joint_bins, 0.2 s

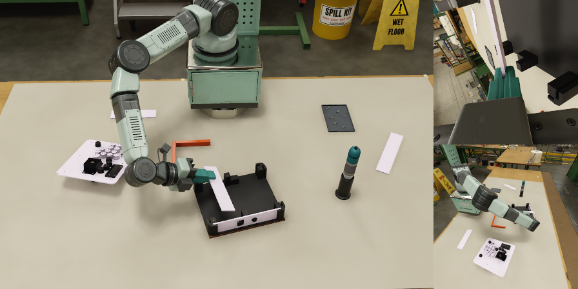R joints 48 86 51 71 -4 79 -30, 471 -56 107, -30 85 -43, 7 -43 -90, 3. Camera 1419 -57 1168, -71 2 -70, 2 100 0

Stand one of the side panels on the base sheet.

115 94 122 170 113 87 156 1
